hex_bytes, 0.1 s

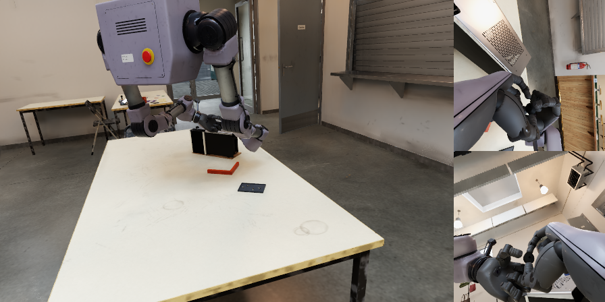R -45 349 1486, -87 0 49, 34 -71 62, 7, tips 15 29 108, 22 58 109, 5 45 63, -12 43 56, -28 40 51. L -34 352 1474, 88 0 -48, -34 -71 -62, 20, tips 15 -22 109, 23 -70 110, 5 -44 74, -11 -40 66, -27 -38 59. Base. Camera 591, -2 33 94, 100 7 0

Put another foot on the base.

800800800800800800FFF800800800800800800800800800800800800800800800800800800800800800CB6800800800800800800800800800800800800800800800800800800
